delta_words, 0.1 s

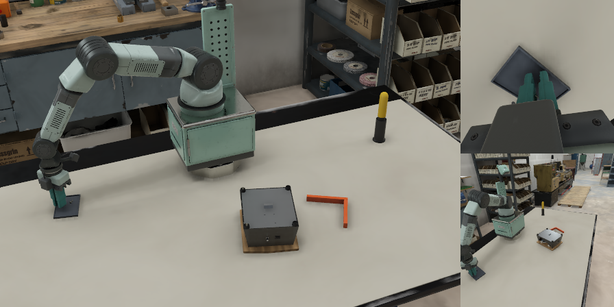R -597 1170 1554, 0 100 0, -87 0 50, 10. Camera 1198, -2 54 84, 100 3 0

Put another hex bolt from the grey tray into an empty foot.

R left 2 down 1 away 3 cw 1 close 3
